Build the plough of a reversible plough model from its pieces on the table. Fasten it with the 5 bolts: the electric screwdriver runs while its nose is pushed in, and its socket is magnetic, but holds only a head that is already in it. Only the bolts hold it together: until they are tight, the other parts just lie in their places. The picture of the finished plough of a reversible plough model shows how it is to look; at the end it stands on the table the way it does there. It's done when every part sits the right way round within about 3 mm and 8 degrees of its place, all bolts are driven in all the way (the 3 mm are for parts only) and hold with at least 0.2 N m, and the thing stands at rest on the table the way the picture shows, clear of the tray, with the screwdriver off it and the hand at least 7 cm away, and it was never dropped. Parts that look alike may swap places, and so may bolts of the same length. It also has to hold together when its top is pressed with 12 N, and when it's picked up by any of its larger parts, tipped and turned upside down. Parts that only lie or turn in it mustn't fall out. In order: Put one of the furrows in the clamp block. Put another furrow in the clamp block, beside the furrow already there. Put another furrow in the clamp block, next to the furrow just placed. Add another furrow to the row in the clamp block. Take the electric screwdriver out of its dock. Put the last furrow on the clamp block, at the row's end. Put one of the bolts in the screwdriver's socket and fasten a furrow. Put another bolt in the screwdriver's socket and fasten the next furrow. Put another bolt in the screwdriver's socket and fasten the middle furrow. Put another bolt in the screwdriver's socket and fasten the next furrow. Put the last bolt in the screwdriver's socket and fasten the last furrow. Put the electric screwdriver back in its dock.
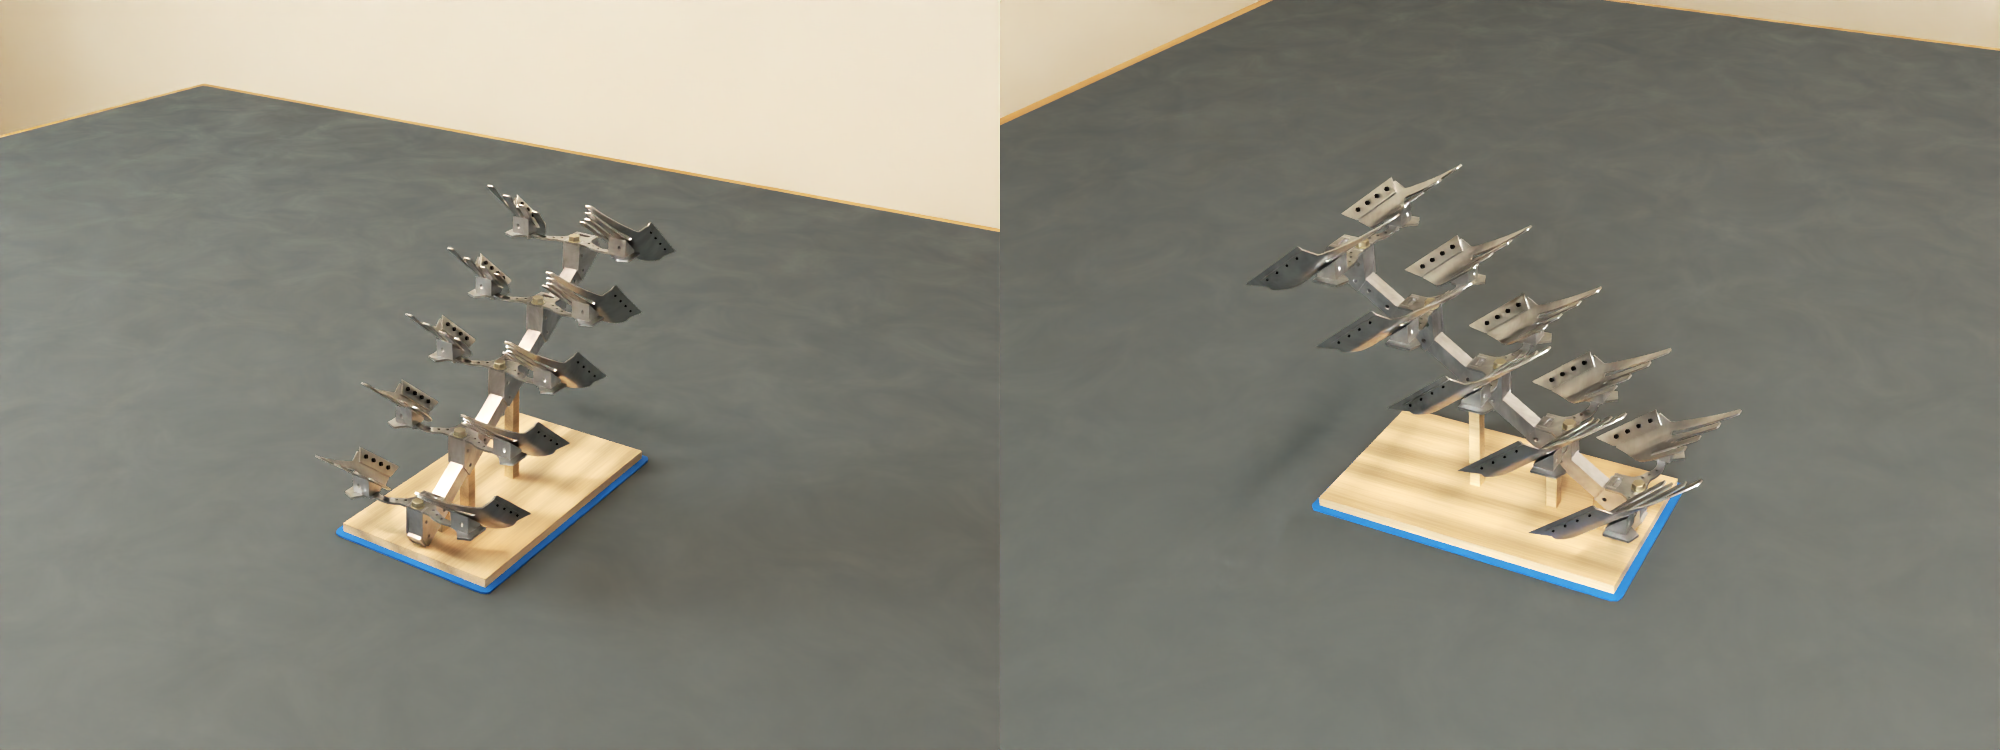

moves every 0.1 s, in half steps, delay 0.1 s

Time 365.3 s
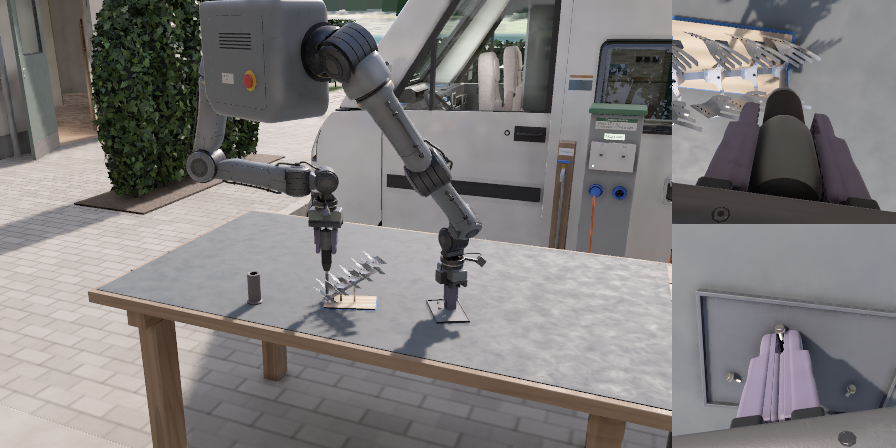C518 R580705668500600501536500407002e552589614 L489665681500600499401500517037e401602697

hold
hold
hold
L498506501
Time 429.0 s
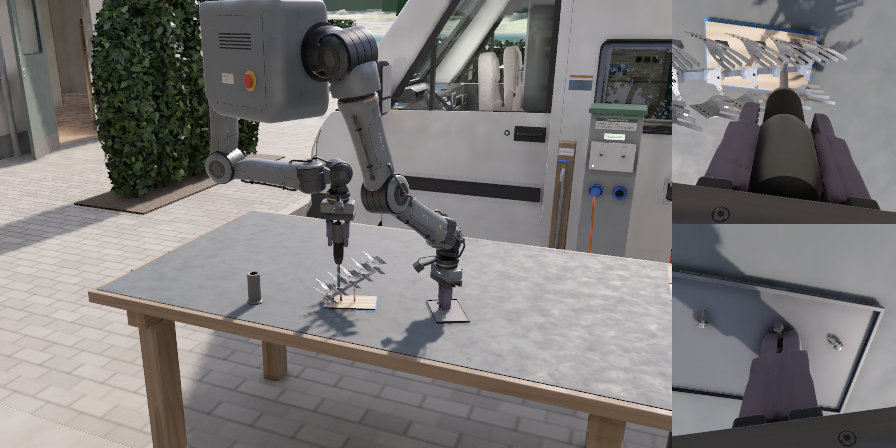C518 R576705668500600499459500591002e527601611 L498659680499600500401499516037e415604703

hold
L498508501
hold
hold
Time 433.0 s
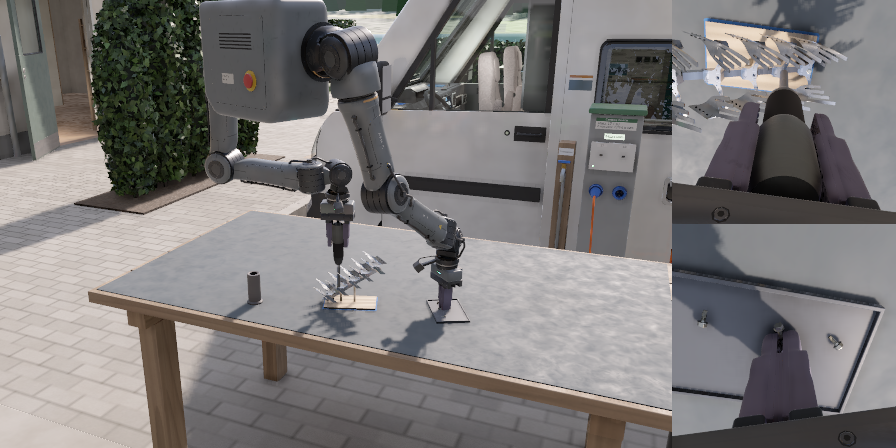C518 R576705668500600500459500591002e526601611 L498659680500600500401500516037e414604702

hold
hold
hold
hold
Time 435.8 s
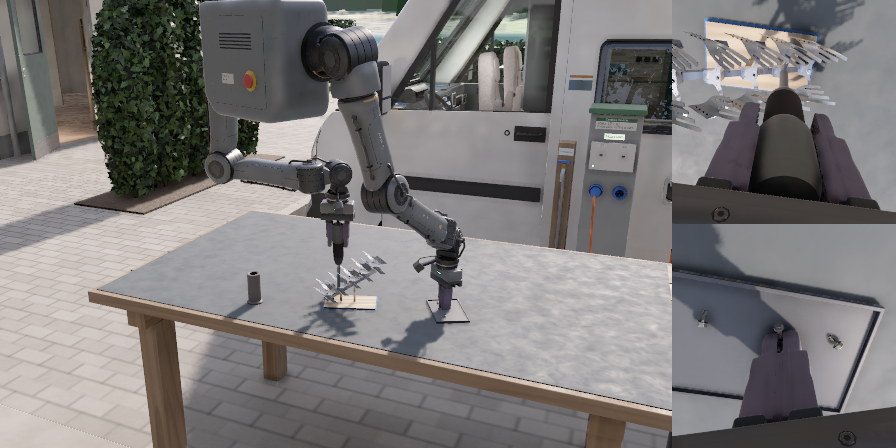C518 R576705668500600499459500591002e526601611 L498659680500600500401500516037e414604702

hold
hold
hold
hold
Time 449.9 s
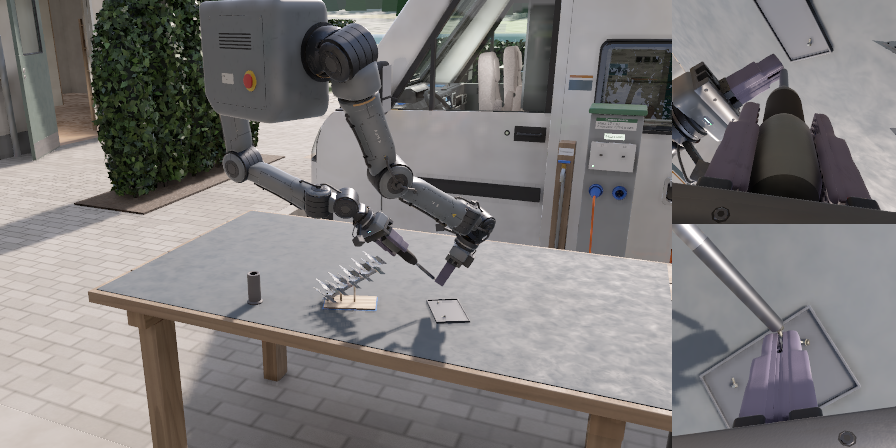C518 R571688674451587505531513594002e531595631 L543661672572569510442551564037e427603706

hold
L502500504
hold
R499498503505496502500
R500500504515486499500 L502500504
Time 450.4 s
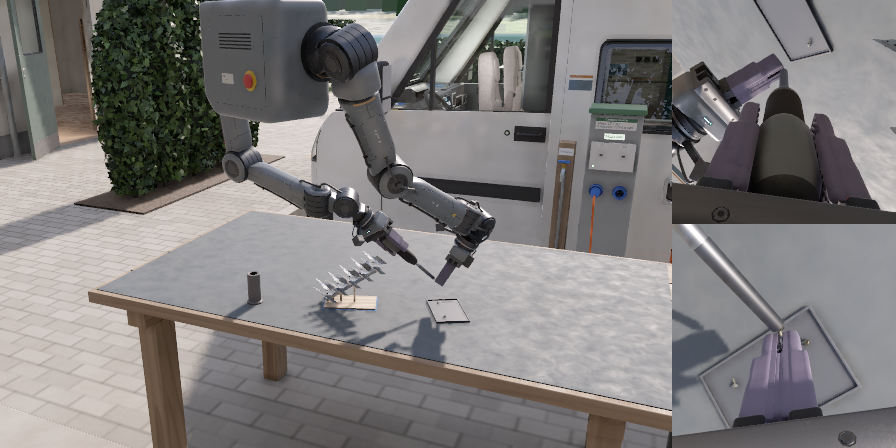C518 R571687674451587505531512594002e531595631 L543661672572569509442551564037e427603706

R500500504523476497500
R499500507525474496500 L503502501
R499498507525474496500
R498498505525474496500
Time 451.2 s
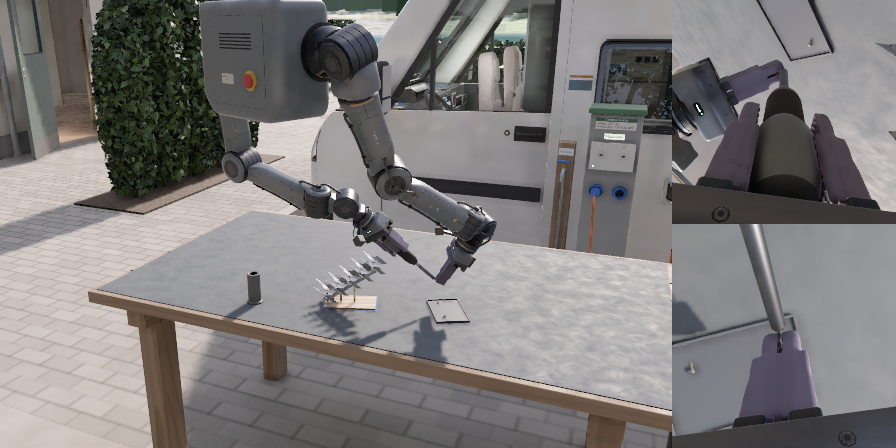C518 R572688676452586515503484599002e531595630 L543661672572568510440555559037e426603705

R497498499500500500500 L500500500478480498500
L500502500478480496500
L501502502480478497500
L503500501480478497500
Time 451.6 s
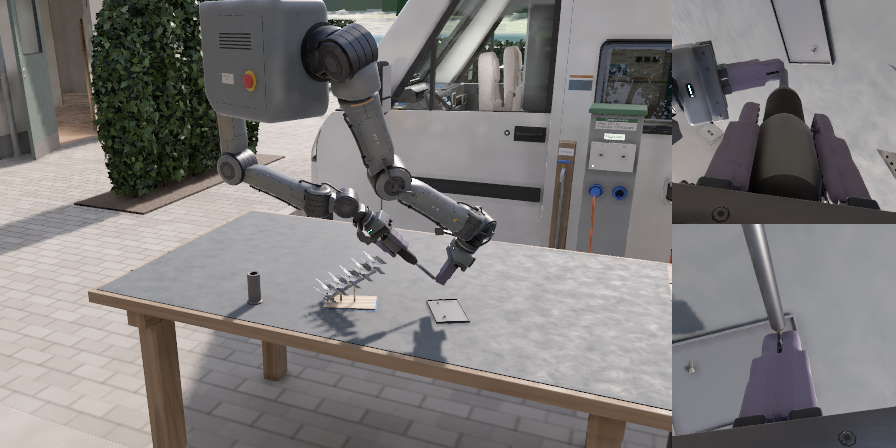C518 R572688676453587515503484599001e530596630 L543661672572568509434565537037e423604698

L503500501478480498500e496500484
L502500504478480498500
L502500504480478497500
L502500499480478497500
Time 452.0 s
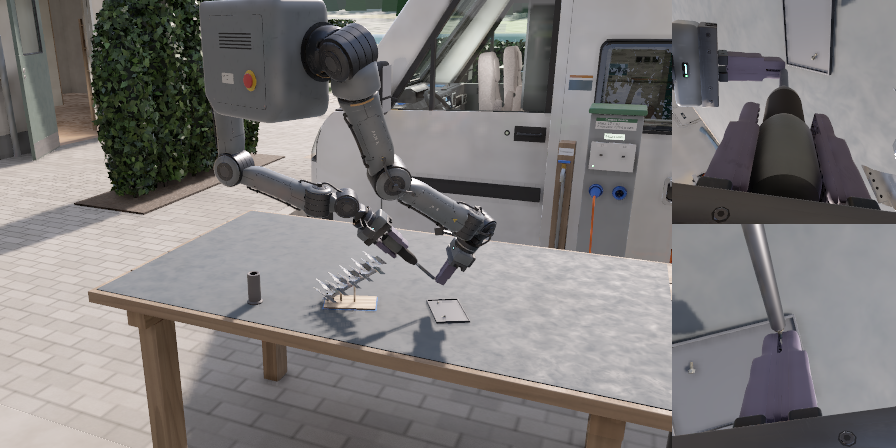C518 R572687676453587516503484599001e530595630 L543661672572569509431571515037e421604694

L502500499478480498500
L501500502478480498500
L501500502479478495500
L502502499480478497500
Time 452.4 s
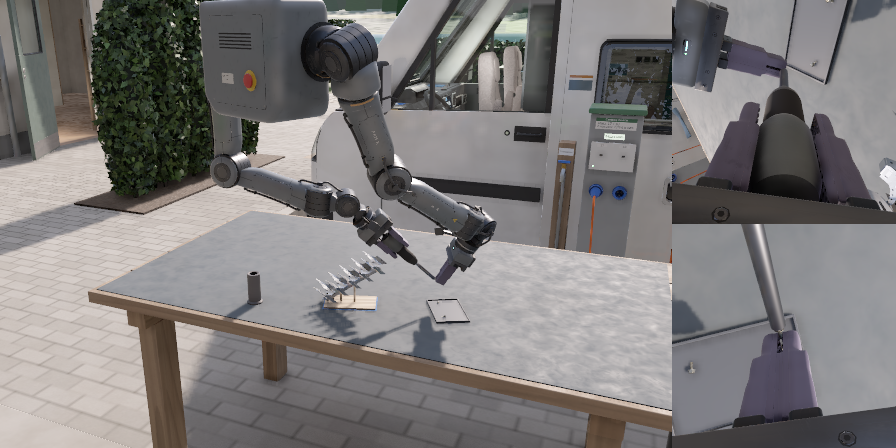C518 R572687676452587515503484599002e530596630 L543661672572569509431573496037e420604690

L503500501478480498500
L504500503478480498500e498500483
L501500502480480497500
L502500499480480497500
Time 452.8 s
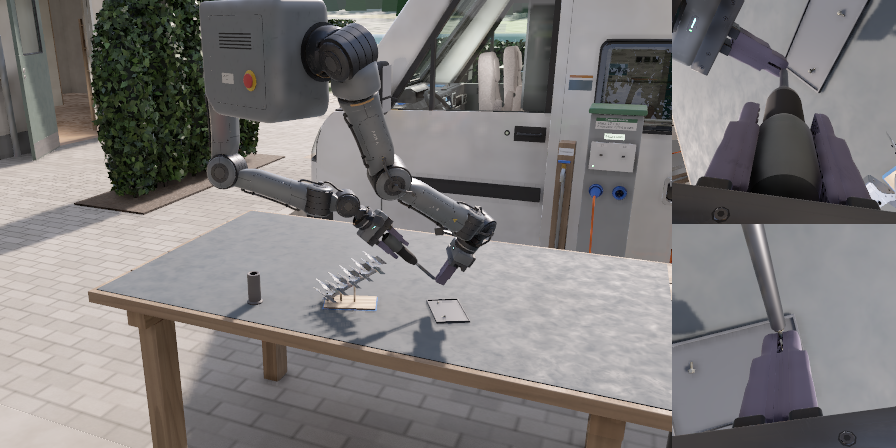C518 R572688676453587515503484599002e530596630 L543661672572568509436571471037e418604684

L504500500478478498500
L504500500478478498500
L503500501487486498500
L501498502504502500500
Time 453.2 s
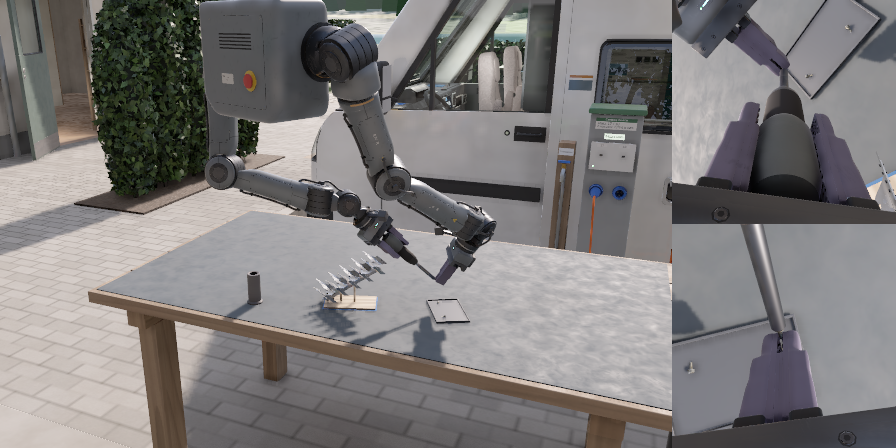C518 R572687676452587515503484599002e530596630 L544661672572569510444566450037e418603679

L501498502516516500500
L504498503519520501500
L503500501517514502500
L502500499509506500500
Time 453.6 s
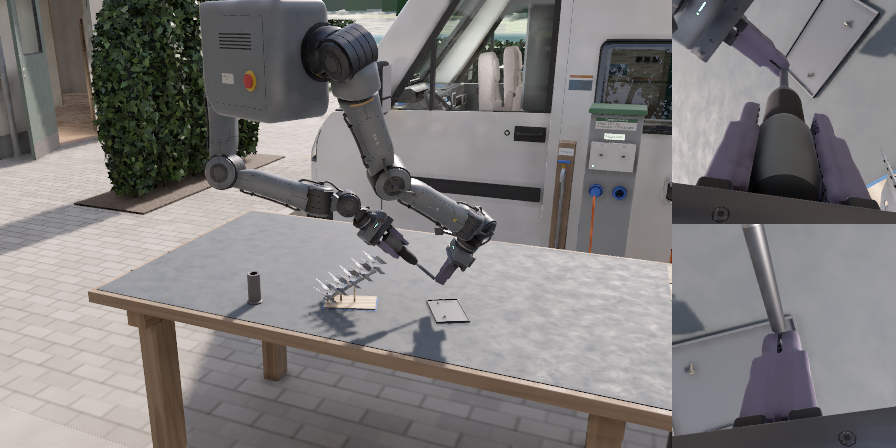C518 R572687676452586515503484599001e530596630 L544661672572569509438570464037e419604683

hold
hold
hold
hold
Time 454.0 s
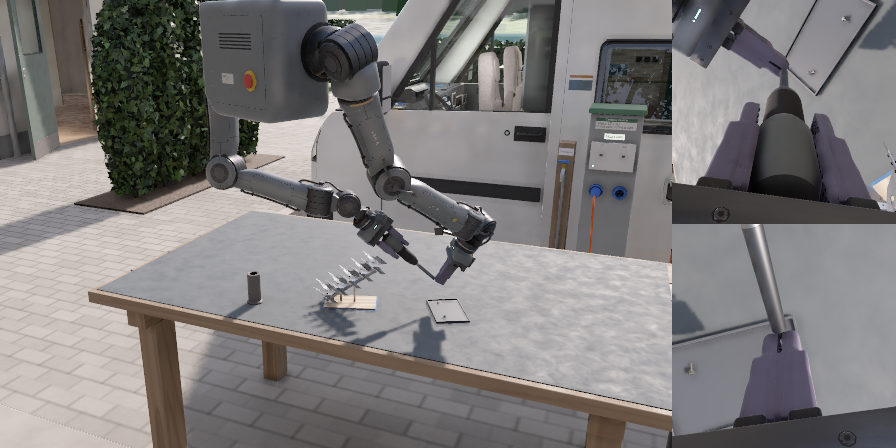C518 R572687676452587515503484599001e530596630 L544661672572569510438570466037e419604683

hold
hold
hold
L503498501502500499500
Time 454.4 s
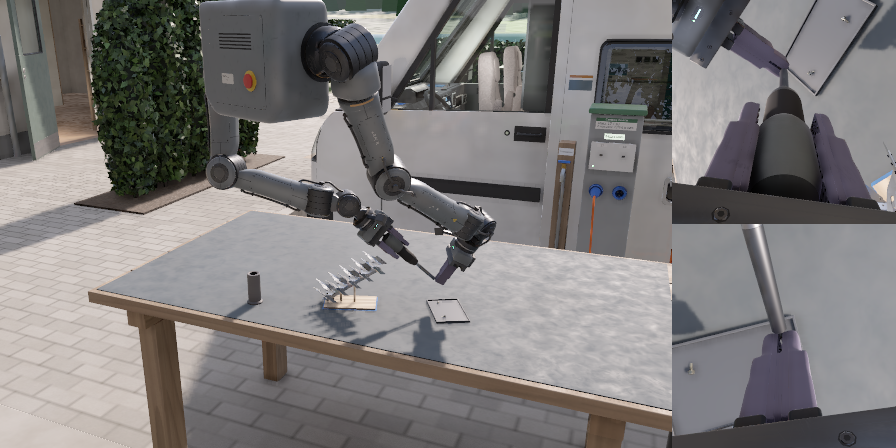C518 R572687676452586515503484599001e530596630 L544661672572569510438570466037e419604683

hold
hold
hold
hold
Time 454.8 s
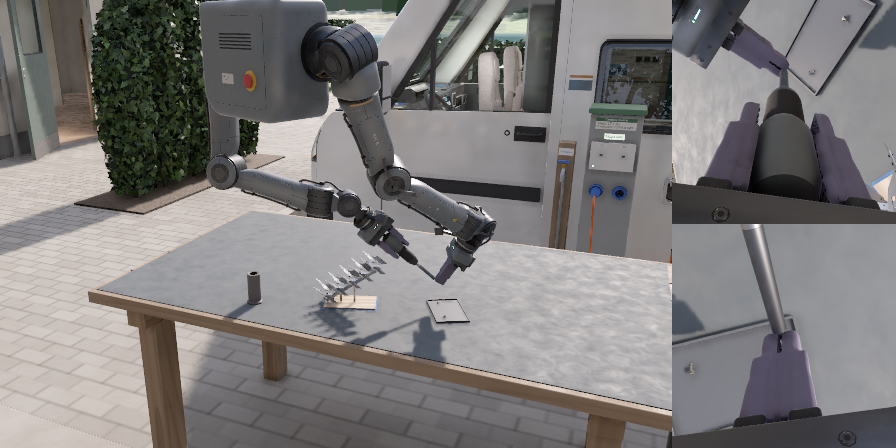C518 R572687676452586515503484599001e530596630 L544661672572569510437570466037e419604683

hold
hold
hold
hold
hold
hold
hold
L500498500
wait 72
R500502500500500500514
R500502500500500500510
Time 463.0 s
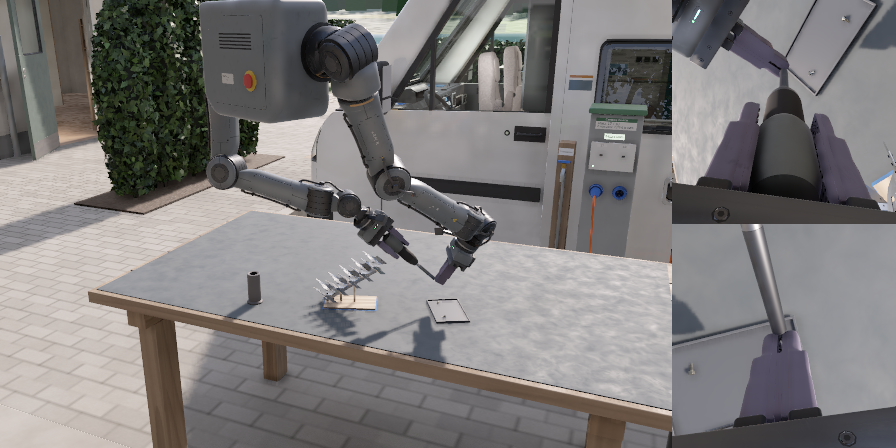C518 R572687676452586515503484599001e530596630 L544661672572569510437570466037e419604683

hold
hold
hold
hold
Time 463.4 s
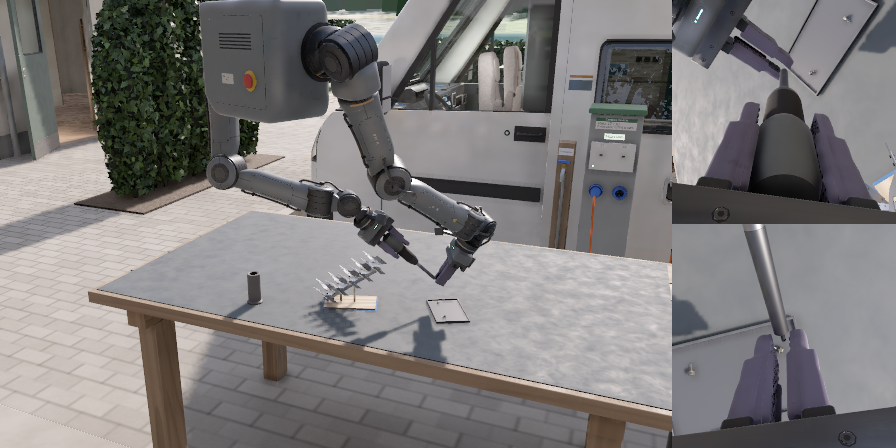C518 R572688676452586515503484599011e530596630 L544661672572568510438571466037e419604683

R503500501
R505504502 L494494501
R510510502 L488488499e490500510
R512512501504494498500 L484482500501502502500
R512508498507488496500 L484476500500502504500
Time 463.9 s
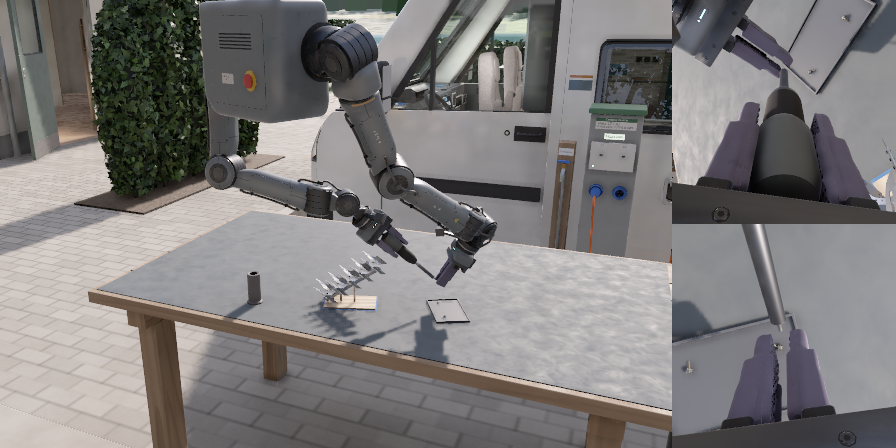C518 R573689676452586515502484599011e534594630 L542659672572569510437571467037e417604685

R509508495510478493500 L483472498500506509500
R507508492514468488500 L481466499500508513500
R506506490520454482500 L477456503500512518500
R508506485524444481500 L471446502502514524500
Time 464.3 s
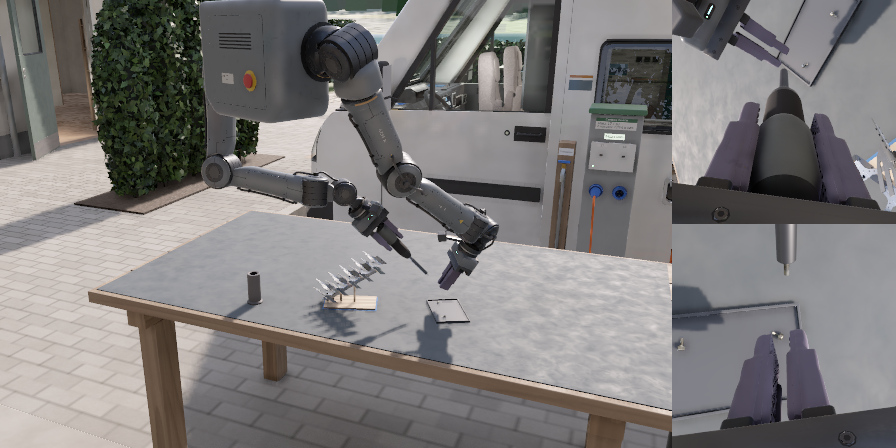C518 R575691675455588514481475595011e536594627 L538653672566575507430565470037e414604686

R505506479524438481500 L468440504503516528500e518504534
R505504479524436478500 L467438502505518527500
R500504479523434479500 L462440509505518527500
R498504479521434480500 L456444510504518529500
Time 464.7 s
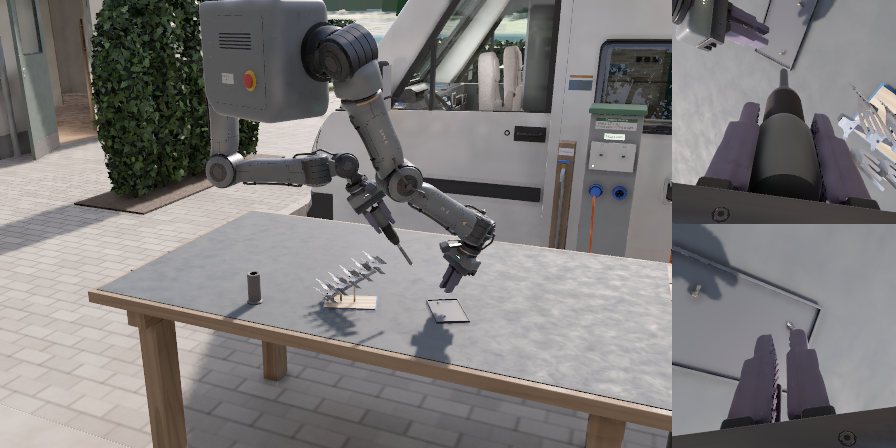C518 R576692671464593511435467569011e535597621 L530640673550587501415550482037e421604697

R500504479519432481500 L451452515504518529500
R500504479517432482500 L446462518506518528500
R498504479517432482500 L444476519506518528500
R496502480516430483500 L449494518504518529500
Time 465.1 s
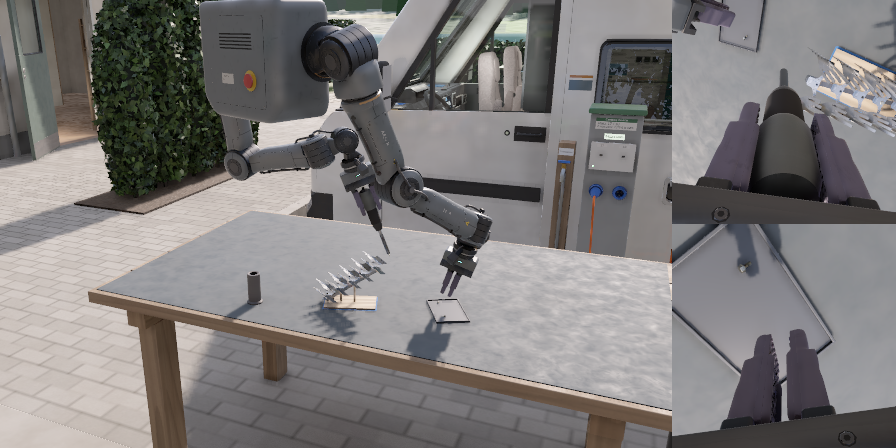C518 R576693666473596508406472521011e535598613 L519630676530595499405530496037e429601714

R496502480514430484500 L454518516504518529500
R496502480512432484500 L462536514505516527500
R496502480509430484500 L470544512503514523500
R496504480508428485500 L477546508500512518500
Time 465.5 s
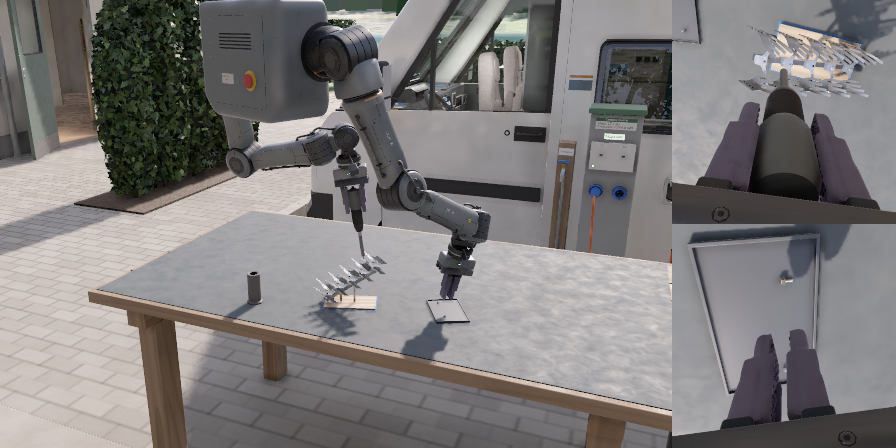C518 R575694662481598506405483474011e536598606 L510634679511599500401511508037e428601714

R499504480508430485500 L487544505500510513500
R500504482506430486500 L495540503502506508500
R499506480504428486500 L498532501
R500508482502430487500 L498524501
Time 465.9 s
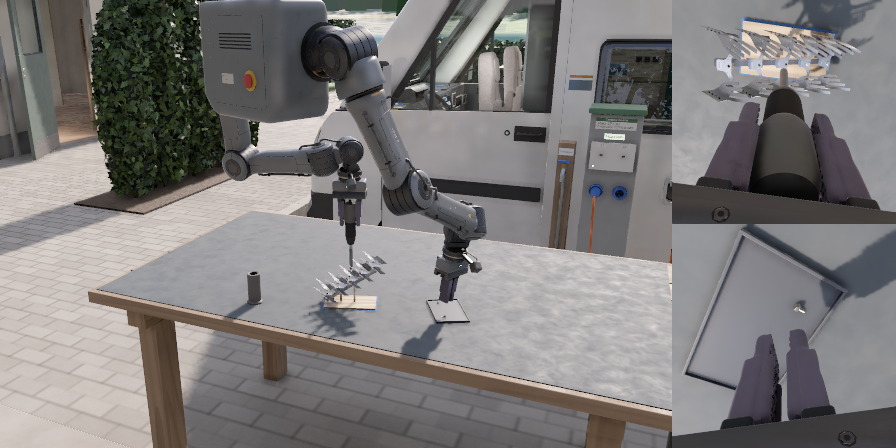C518 R575695658491600503437497422011e541596595 L507645680500600500401500515037e425603708

R498510483501436488500 L498516501
R498510488500444491500 L500510500
R500514491499456494500
R502518495499468494500
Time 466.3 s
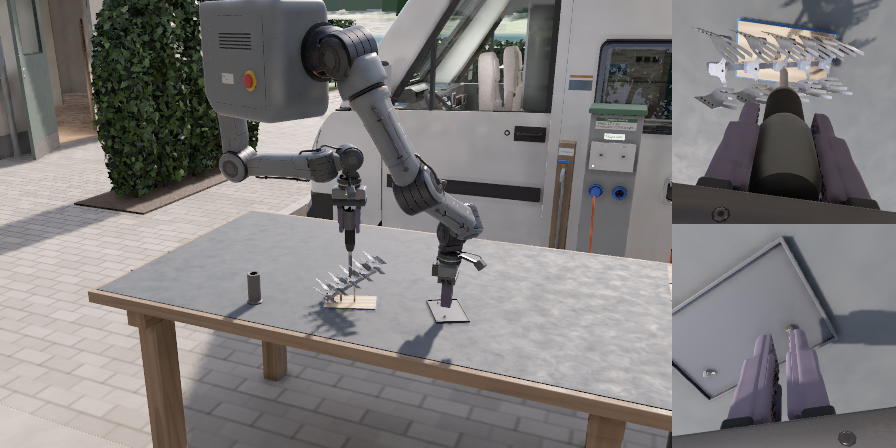C518 R574697654498600500479500402011e545593591 L506649680500600500401500515037e424603706

R499522498500482496500
R500524500499492498500
R500520500500496500500
R503512501 L501498502
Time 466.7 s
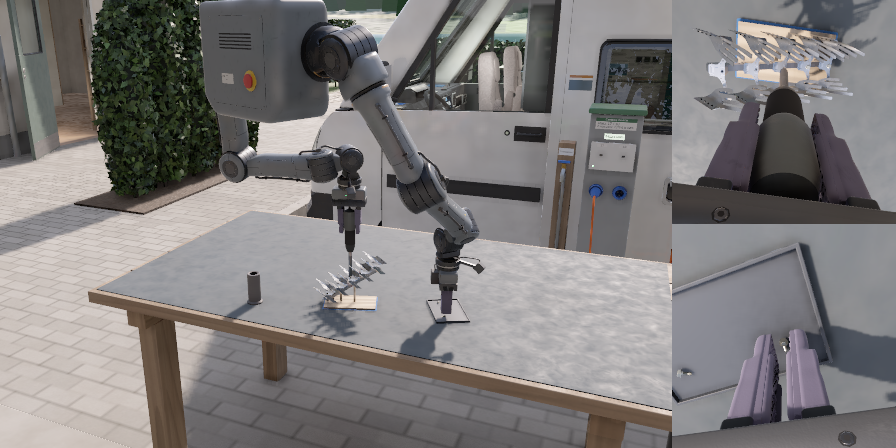C518 R574702654501600500492500400011e546593593 L506649680500600500401500515037e424603706

hold
hold
hold
hold
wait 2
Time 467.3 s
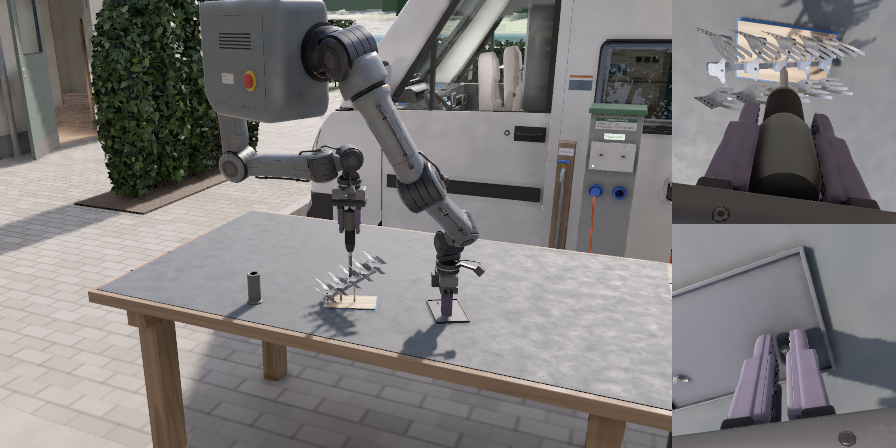C518 R574703654501600500493500400011e546593593 L506649680500600500401500515037e424603706

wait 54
L500500500
L499504498
L499506498
L500506500
hold
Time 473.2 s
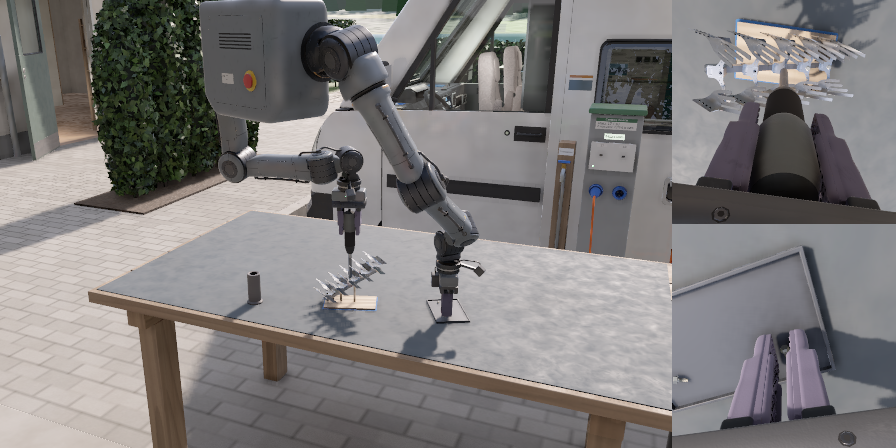C518 R574703654501600500493500400011e546593593 L506650680500600500401500515037e424603706

L500504500
L498504501500500500500
L497504504
hold
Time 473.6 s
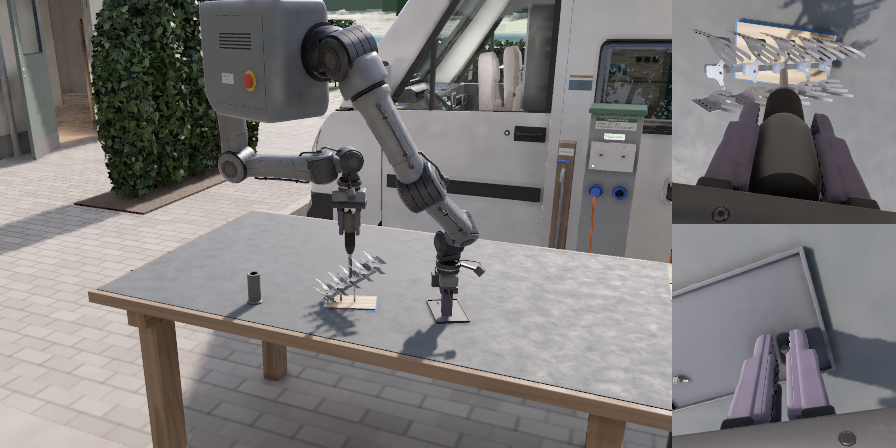C518 R575703654501600500493500400011e546593594 L506650680500600500401500515037e423603705

L497502499
L497502495
L496502493
hold
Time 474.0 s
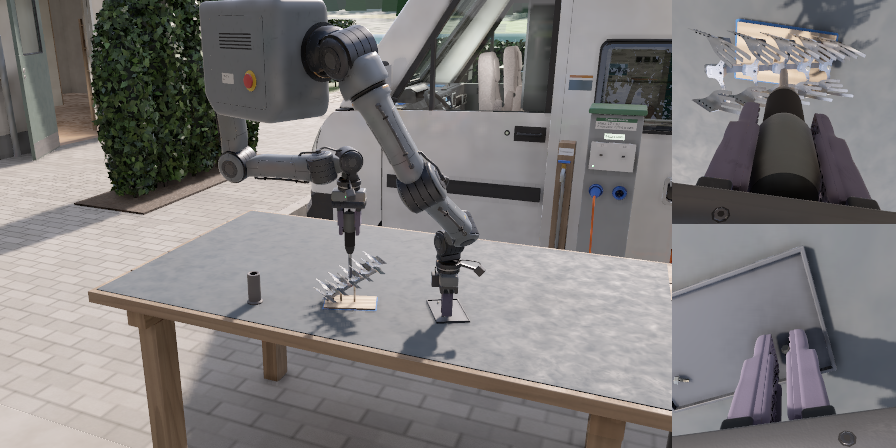C518 R575703654501600500493500400011e546593594 L506650679501600501401501515037e424603706

L499502498
L502500504
L502498508
hold
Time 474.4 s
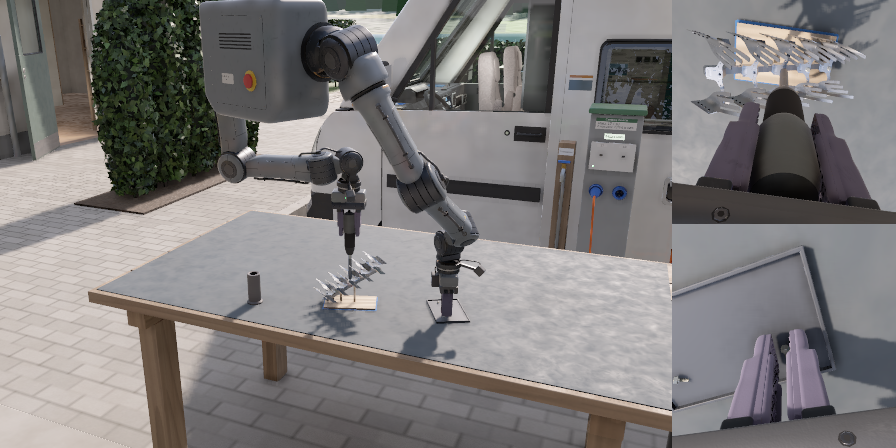C518 R575703654501600500493500400011e546593593 L506651680500600500401501515037e423604705

L500498500
L502498495
L502498490
L501498493
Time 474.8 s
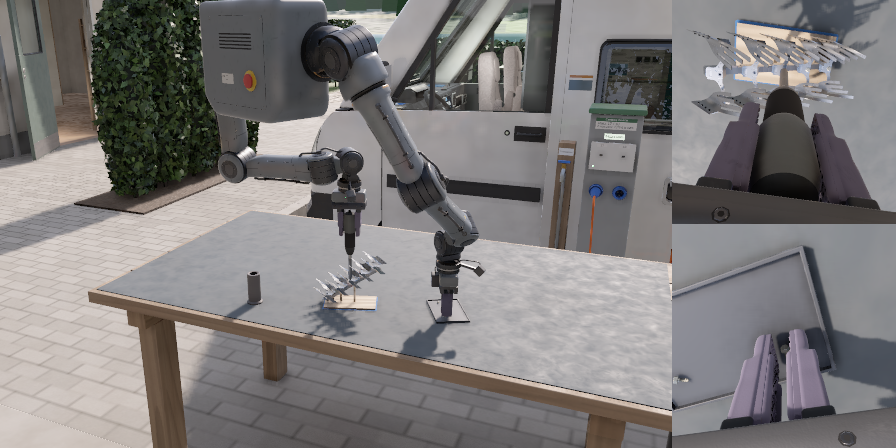C518 R574703654501600500493500400011e546593593 L506651679500600501401500515037e424603705

L500498500
L501498506
L500498509
L501498506
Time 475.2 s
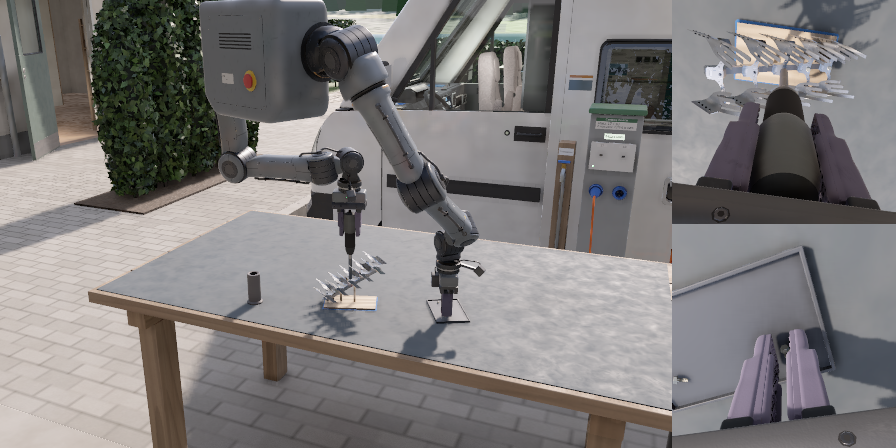C518 R574703654501600500493500400011e546593593 L506651680500600499401500515037e423604705

L500496500
L500496496
L500498491
hold
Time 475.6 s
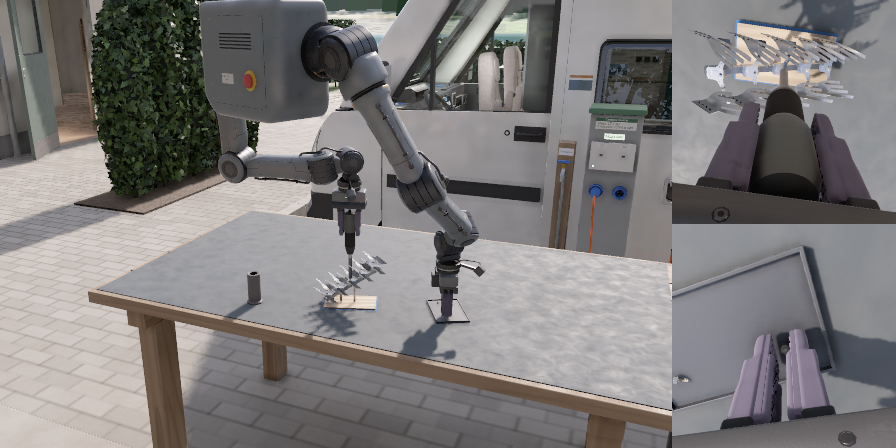C518 R574703654501600500493500400011e546593593 L506651679500600500401500515037e424603705

L500500504
L499502507
L499502503498500501500
L499500498
